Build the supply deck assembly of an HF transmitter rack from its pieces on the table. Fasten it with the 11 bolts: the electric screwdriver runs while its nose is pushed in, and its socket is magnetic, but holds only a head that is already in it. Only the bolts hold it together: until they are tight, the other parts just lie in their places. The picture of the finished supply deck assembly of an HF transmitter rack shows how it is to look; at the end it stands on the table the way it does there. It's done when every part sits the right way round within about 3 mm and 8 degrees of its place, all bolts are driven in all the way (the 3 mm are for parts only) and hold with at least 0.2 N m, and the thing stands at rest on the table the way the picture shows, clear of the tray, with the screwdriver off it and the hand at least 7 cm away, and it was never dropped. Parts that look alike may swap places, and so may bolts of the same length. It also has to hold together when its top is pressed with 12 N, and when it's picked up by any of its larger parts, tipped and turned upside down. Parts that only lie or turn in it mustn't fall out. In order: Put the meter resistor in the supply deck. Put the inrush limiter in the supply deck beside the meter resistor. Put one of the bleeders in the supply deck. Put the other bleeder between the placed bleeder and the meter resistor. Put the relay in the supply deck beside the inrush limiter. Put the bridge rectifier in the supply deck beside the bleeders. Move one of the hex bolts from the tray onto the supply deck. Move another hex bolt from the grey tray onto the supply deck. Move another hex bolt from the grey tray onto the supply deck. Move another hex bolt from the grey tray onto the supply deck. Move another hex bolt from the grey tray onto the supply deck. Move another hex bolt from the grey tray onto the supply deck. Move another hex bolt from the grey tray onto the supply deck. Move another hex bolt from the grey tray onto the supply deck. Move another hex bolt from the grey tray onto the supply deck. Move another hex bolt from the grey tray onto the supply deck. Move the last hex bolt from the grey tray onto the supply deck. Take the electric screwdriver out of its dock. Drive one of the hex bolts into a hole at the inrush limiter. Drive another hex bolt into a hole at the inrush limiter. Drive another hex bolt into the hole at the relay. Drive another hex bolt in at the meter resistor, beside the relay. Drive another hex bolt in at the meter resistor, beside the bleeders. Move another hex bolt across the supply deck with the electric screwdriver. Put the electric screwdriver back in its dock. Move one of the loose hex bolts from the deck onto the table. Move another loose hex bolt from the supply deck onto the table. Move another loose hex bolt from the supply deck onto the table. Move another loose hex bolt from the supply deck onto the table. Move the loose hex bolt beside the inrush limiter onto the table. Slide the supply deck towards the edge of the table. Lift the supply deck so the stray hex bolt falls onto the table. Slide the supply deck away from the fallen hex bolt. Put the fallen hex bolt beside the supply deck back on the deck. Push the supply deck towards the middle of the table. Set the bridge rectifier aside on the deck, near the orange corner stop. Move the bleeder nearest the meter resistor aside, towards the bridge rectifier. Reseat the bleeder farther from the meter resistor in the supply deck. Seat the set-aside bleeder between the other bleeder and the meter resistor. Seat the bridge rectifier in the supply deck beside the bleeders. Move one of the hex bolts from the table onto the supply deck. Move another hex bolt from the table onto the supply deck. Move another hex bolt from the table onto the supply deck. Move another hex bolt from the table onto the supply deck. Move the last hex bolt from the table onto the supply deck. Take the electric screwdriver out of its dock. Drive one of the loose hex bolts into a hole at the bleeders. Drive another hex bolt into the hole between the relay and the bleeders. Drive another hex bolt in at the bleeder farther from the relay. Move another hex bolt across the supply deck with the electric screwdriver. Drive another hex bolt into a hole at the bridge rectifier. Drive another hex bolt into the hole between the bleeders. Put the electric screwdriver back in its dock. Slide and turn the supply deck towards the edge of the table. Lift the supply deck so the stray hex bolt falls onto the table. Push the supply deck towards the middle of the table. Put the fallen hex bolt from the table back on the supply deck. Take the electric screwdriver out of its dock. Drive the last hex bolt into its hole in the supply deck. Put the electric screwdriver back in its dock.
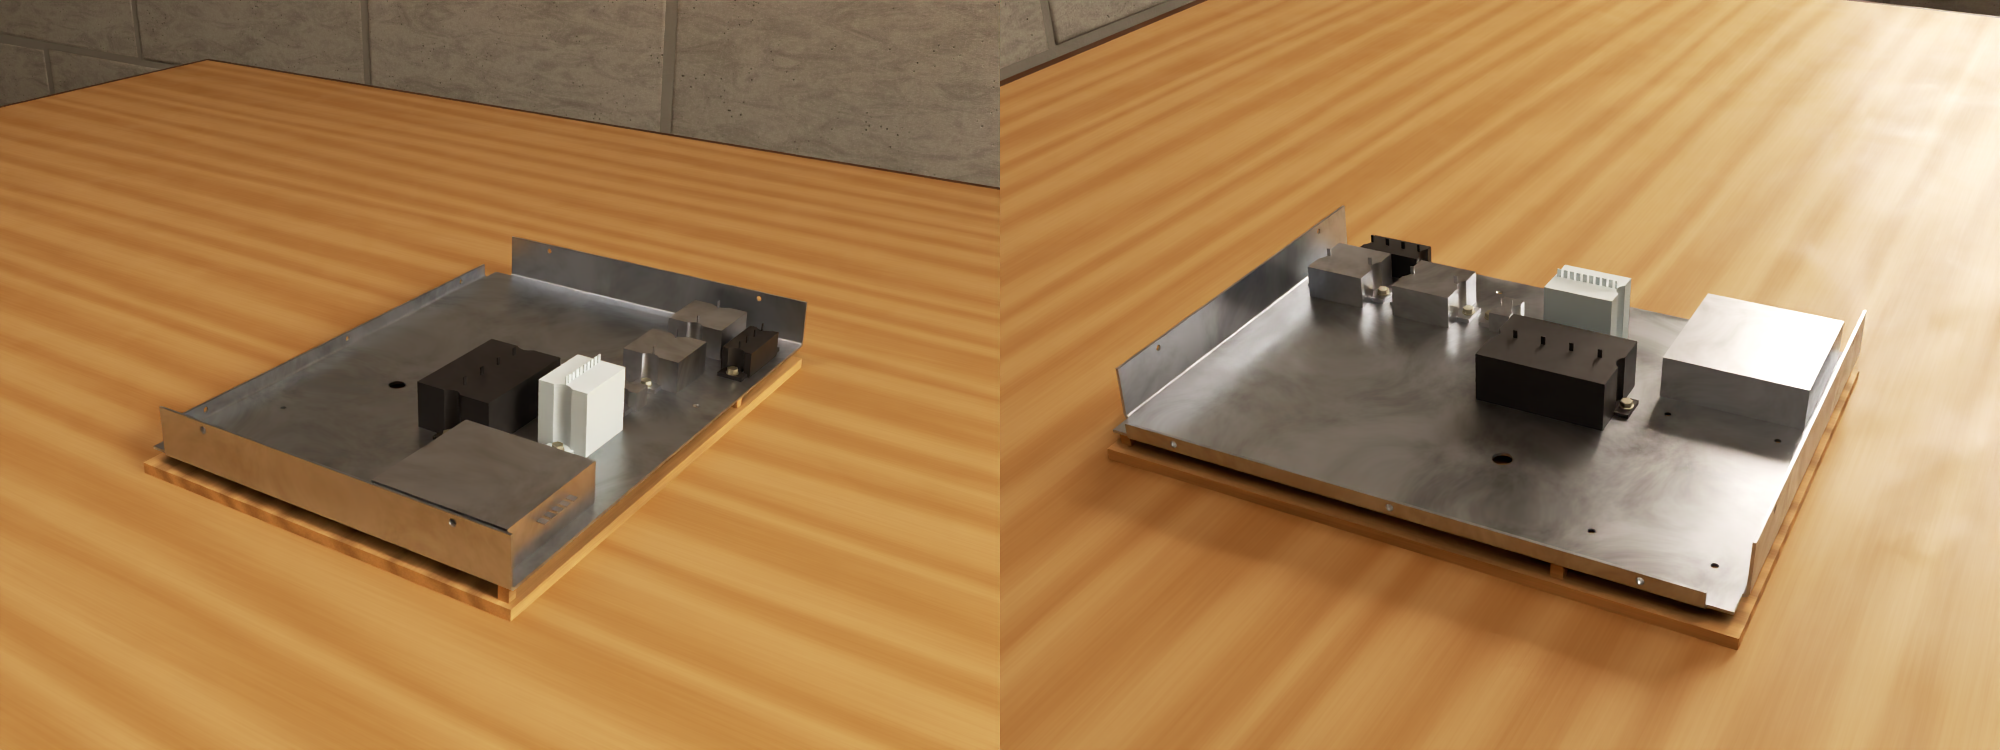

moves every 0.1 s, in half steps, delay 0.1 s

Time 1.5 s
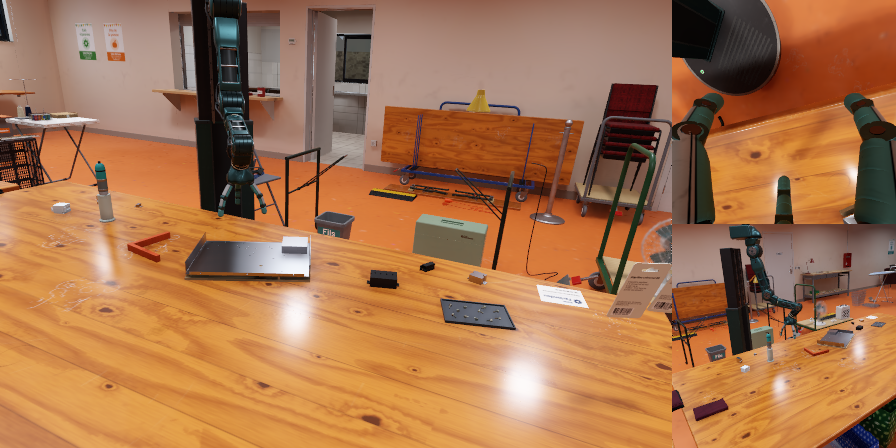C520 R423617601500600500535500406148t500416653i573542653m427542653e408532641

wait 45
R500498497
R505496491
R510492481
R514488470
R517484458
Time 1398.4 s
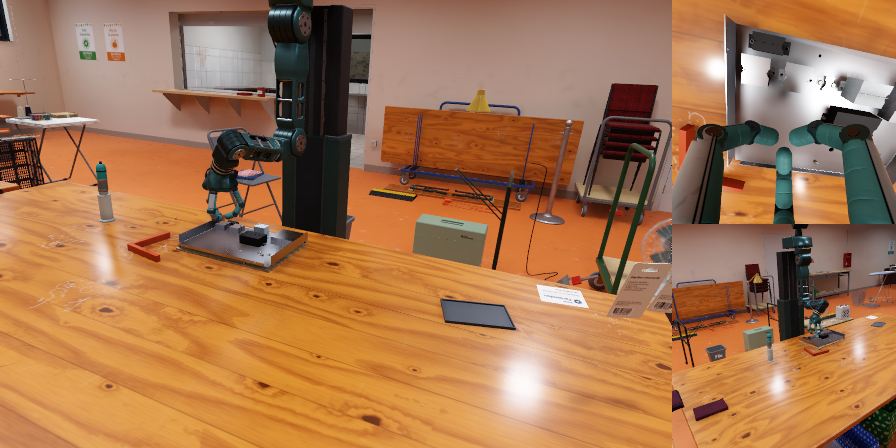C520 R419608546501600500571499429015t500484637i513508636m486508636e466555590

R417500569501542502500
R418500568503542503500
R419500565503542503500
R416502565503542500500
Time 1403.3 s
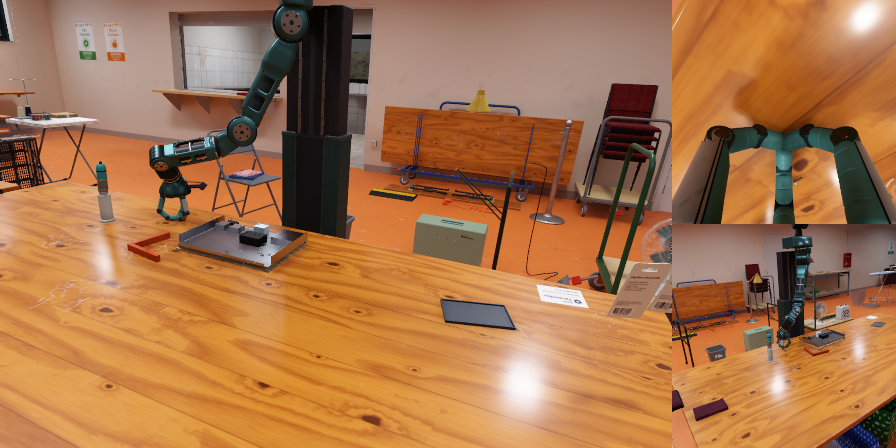C520 R371627588500600501487501401000t500492635i506503635m492505635e430547582

R501500502
R503494500
R503486500
R502474499
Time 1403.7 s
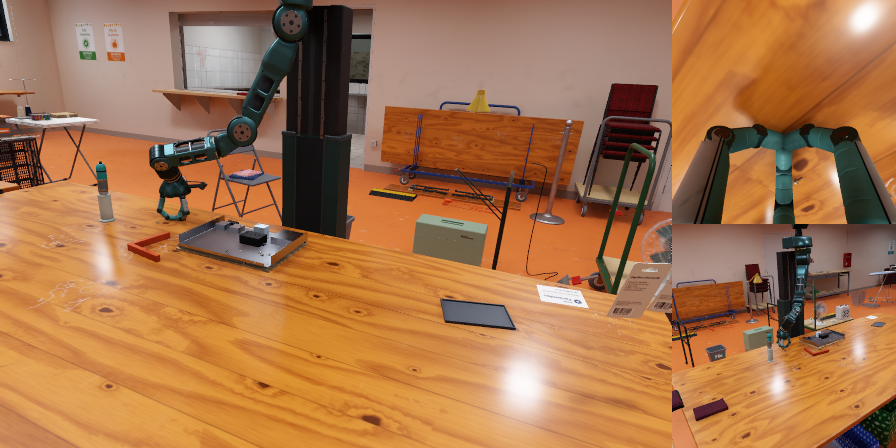C520 R371627588500600501487501401000t500492635i506504635m492505635e430547582

R502464499
R500456497
R499452498
R499454498
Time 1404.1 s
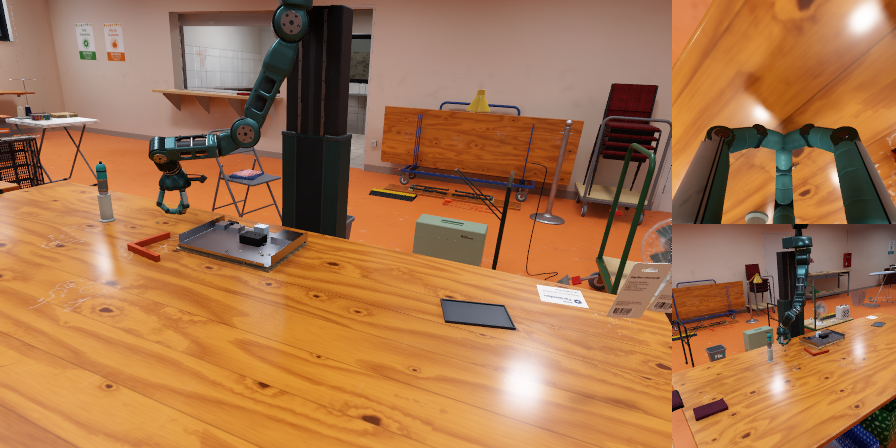C520 R371619588500600501487501401000t500492635i506504635m492504636e433548583

R499462498499502498500
R499474498
R498482501
R498490501
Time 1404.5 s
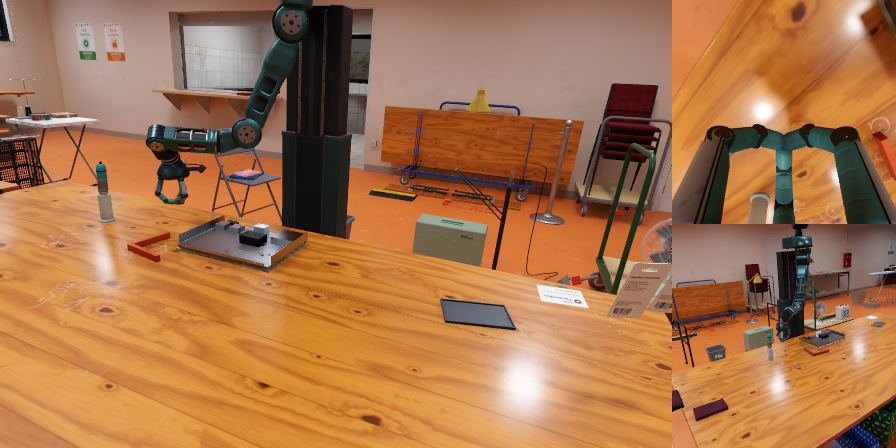C520 R371611588500600500486500401000t500492635i506504635m492504636e433548583

hold
hold
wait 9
R502500499
R509498495498504504500
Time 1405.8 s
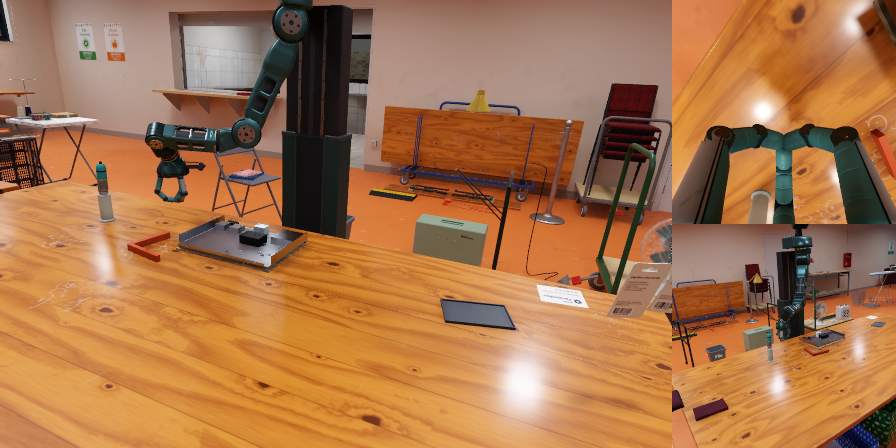C520 R371610588501600500486500401000t500492635i506504635m492504636e433548583

R520494486495510512500
R538490474488518520500
R553486464481526524500
R567484455473538527500
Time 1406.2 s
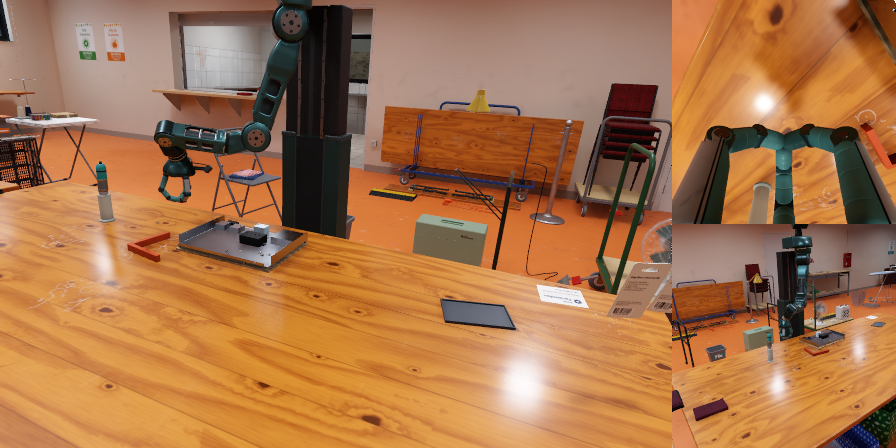C520 R376609584490599495477493403000t500492635i506504635m492504636e440551584

R572484448467546530500
R572490448465552527500
R566496451463556521500
R558500451463560512500
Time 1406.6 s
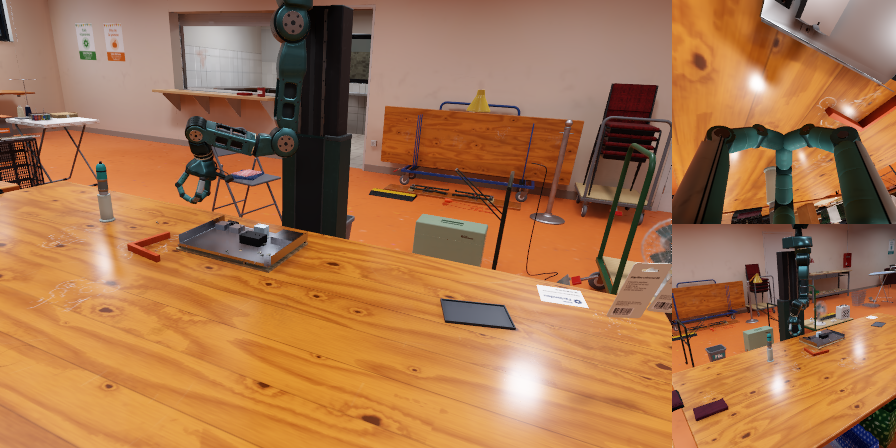C520 R390606573465592481451465420000t500492635i506504635m492504635e462555588

R551500455464560504500
R548502458466562497500
R545502460470564492500
R543504461473564486500
